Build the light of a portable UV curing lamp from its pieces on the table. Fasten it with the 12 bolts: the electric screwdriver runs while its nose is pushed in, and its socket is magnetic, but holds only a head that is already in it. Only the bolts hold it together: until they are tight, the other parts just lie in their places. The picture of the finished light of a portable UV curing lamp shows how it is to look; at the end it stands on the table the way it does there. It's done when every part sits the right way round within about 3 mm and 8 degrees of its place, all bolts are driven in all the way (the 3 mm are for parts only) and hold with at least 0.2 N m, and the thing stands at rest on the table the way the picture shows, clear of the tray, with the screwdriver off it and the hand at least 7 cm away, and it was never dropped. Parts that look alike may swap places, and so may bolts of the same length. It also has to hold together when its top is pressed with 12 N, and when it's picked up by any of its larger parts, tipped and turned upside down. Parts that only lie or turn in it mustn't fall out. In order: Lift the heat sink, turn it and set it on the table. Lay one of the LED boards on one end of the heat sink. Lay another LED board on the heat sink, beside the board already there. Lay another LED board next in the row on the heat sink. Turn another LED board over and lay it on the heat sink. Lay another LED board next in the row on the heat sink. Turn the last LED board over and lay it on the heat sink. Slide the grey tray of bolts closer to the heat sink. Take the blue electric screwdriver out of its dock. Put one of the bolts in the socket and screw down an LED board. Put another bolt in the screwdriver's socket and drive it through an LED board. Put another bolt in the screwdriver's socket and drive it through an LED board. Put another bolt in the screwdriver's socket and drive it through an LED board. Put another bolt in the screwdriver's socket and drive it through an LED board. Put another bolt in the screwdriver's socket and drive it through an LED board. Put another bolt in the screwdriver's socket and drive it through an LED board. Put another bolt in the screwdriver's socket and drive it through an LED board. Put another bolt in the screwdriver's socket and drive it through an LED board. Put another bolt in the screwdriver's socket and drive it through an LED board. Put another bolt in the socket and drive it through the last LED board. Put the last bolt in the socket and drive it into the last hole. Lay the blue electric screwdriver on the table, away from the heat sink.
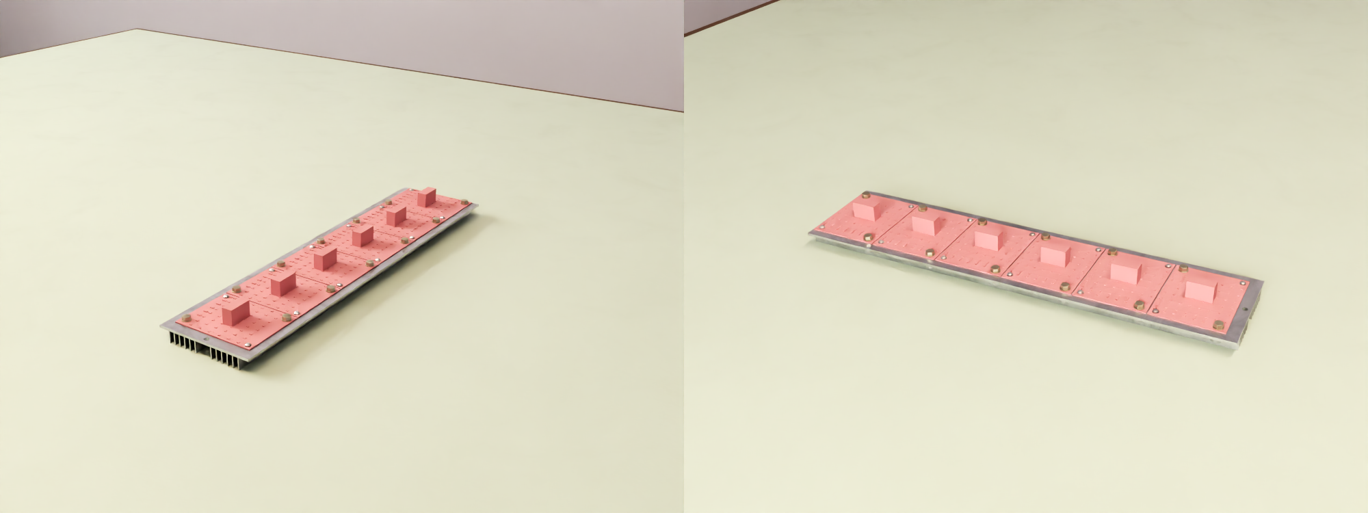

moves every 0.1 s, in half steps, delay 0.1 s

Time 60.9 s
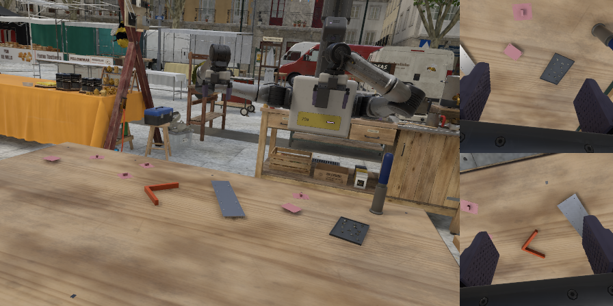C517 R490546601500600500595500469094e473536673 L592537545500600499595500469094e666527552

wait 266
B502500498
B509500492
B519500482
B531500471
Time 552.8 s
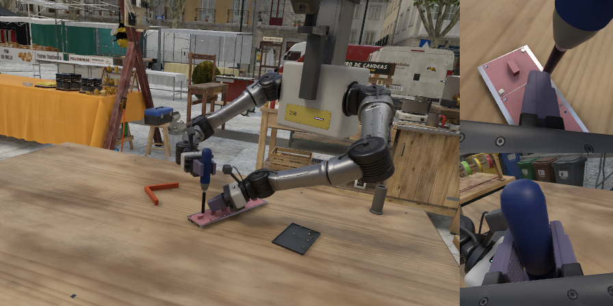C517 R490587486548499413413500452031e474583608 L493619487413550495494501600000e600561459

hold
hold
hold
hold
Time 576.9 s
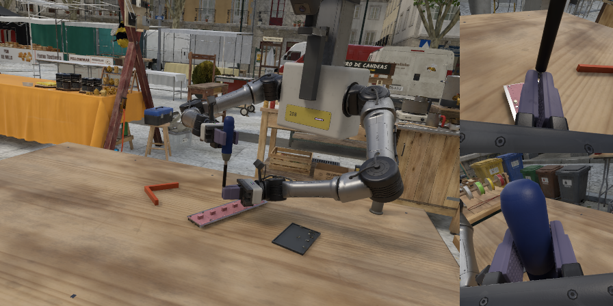C517 R505560483548498413413500452031e466564603 L503606486405502468468501595003e612575462

R502502501
R503502504
R501506503
R497508501
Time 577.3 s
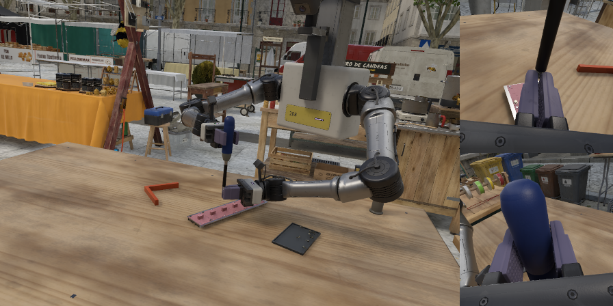C517 R505560482548498412412500452031e465563603 L503605486405502468468501595003e612575462

R498512499
R498512499
R500510500
hold
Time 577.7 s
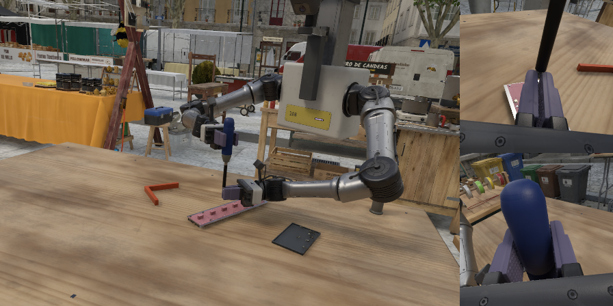C517 R505561482548498413413500452031e466565603 L503606486405502468468501595003e612575462

L500496500
hold
hold
R500504500
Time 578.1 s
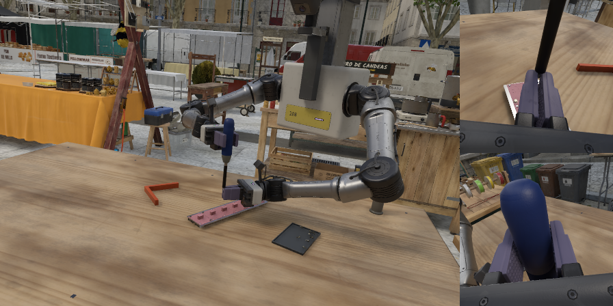C517 R505561482549498413413500451031e466565603 L504606486405502469469501595003e612575462

R499498502
R499496502
R500502500500500500500 L500500500500500500500
hold
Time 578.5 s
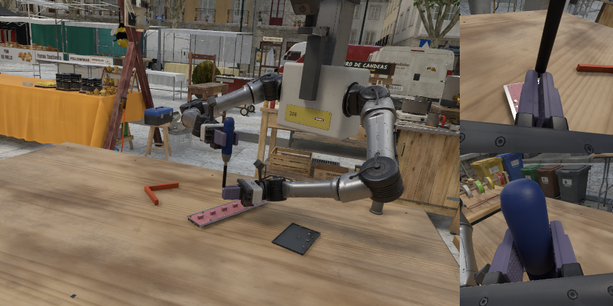C517 R505561483548498413412500452031e466564603 L503606486405502468468501595003e612575462

R501504498
L501498498
hold
hold
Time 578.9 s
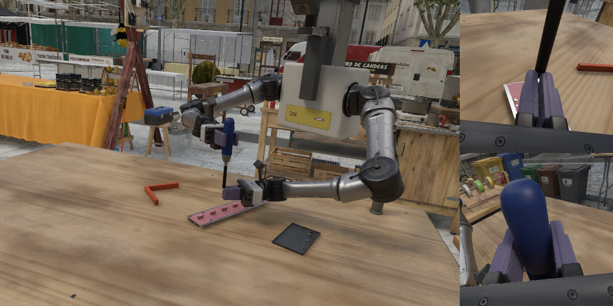C517 R505561482549498413413500451031e466564603 L504606486405502468468501595003e612575462

hold
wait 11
L500498500499500502514
L500498500499500502511
hold
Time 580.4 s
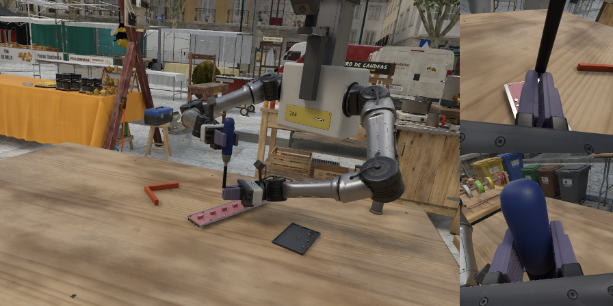C517 R505561482549498413413500451031e466565603 L504606486405502468468501595003e612575462

hold
R500500500
hold
hold
hold
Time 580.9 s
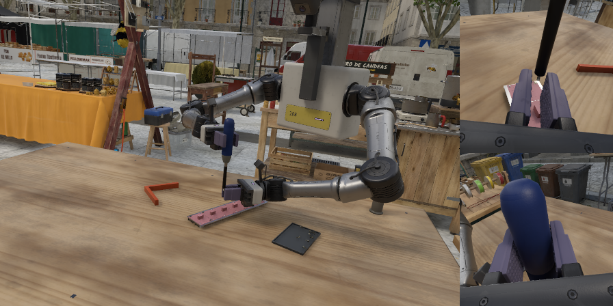C517 R505562482548498413413500452031e466565603 L504606486405501468468501595014e612575462

hold
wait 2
L512502504502502492500
L526504511505504482500
R501506498 L543518513510506467500
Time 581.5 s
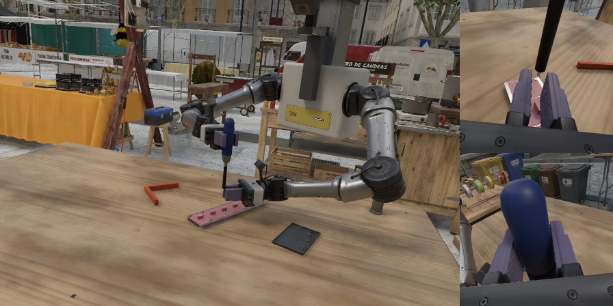C517 R505561483548498413413500452031e466565603 L505606487405505469469501595014e613575462

R501518498 L556540513513508453500
R501536498 L553552512512510455500
R502552501 L541550508510508463500
R502564501 L522534505508504477500
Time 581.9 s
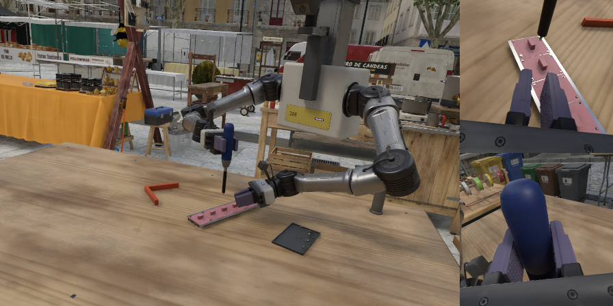C517 R505567482549498413413500451031e467568603 L516614489409535476475501597014e618568457

R501568503 L508514502
R504556502
R502538501
R501518498
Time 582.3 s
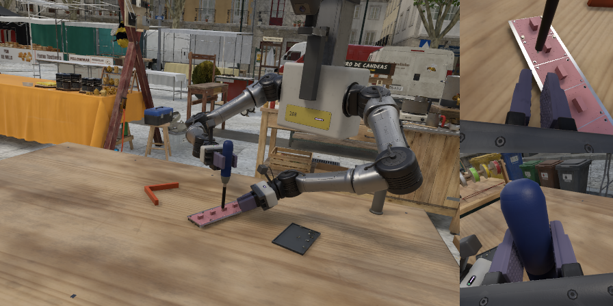C517 R506579483549498413413500451031e473579604 L518617490412542478476500597014e619566456

hold
hold
hold
R500500500
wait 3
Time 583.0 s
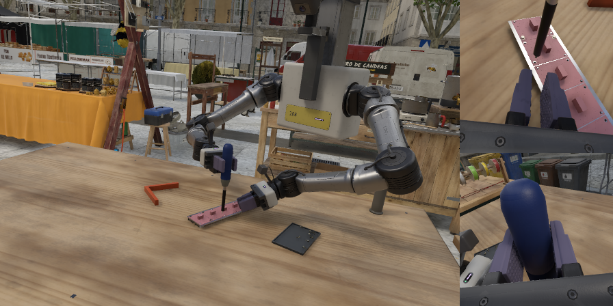C517 R506581483548498413413500452031e474581604 L517617490412541478476500597014e619566456

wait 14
L500500500500502500486
R500500500 L498498508501500498500
R500504500 L494496520500498496500e476494503
R500508500 L486492540501494494500
R499508502 L480490555503490490500
R499508502 L480496560504490488500
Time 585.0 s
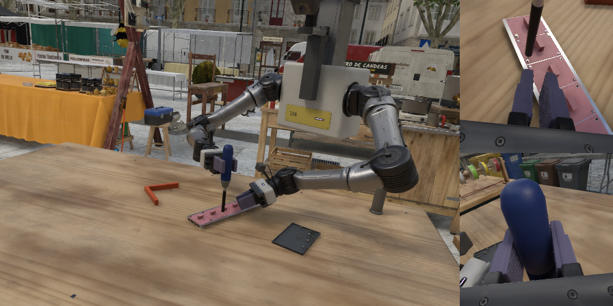C517 R506582483548498413413500452031e475582604 L516616494413544477475501597007e614565457

R499506502 L481508553503492490500
R501506498 L490518533501494494500
R501504498 L495522513
R499504497 L499518502
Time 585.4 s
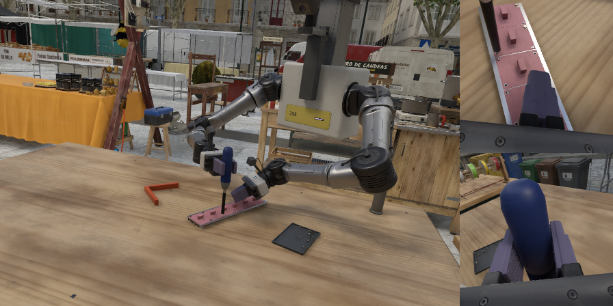C517 R506584483549498413413500451031e475583605 L513617505418550473469500595000e604569461

R499502497 L501512498
hold
R502500501 L503510499
R504500502
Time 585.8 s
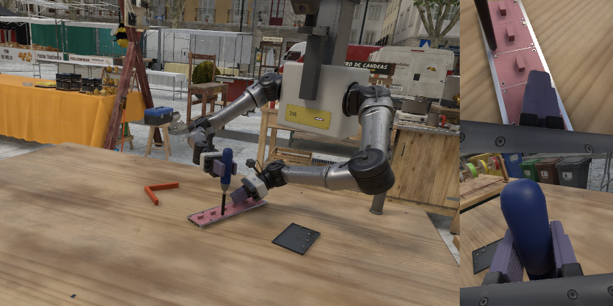C517 R506584482549498413413500451031e476583604 L512619505417549472469501595000e604570462

R503500504
R498500504
R496500503
R496500500
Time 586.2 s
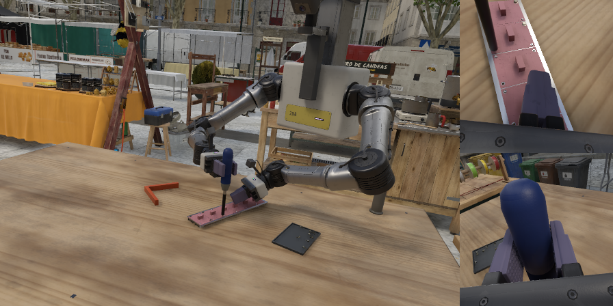C517 R506585483548498413413500452031e476584605 L512619505417549472469501595000e604570462

R497500496
R500500496
R504500497
hold
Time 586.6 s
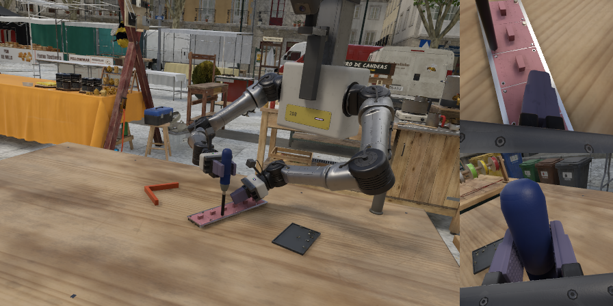C517 R506585482549498413413501451031e476584604 L512619505417549472469501595000e604570462

R501500503
hold
hold
hold
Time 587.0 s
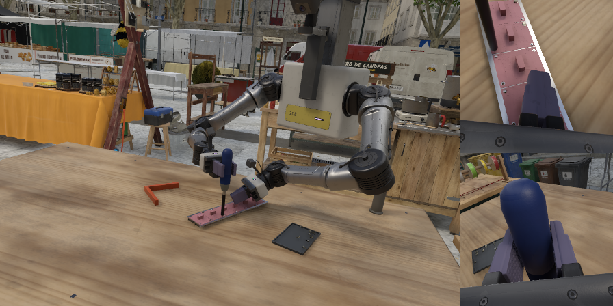C517 R506585483548498413413500452031e476584605 L512619505417549472469501595000e604570462

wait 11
R502502501
hold
hold
R502504501
R503504504
hold
R498504504
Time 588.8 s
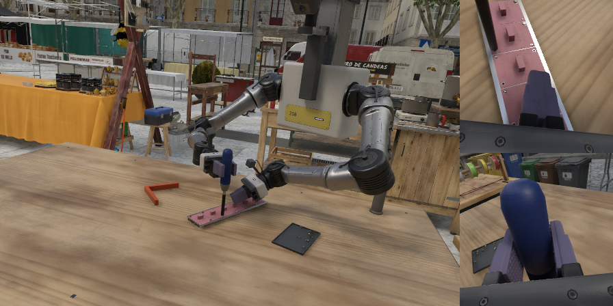C517 R506585483548498413413500452031e476584605 L512619505417549472469501595000e604570462

R497504501
R496504498
R499504497
R503504499
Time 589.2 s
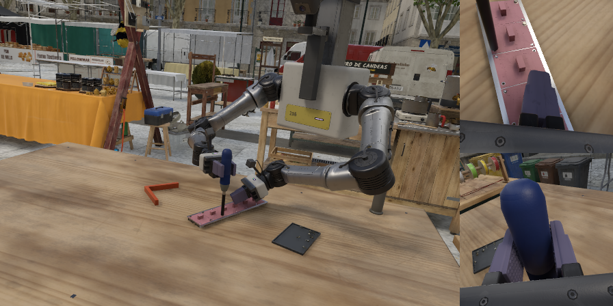C517 R505585482549498413413501451031e476584605 L512619505417549472469501595000e604570462

R506504501
R506502505
R503504506
R501506503
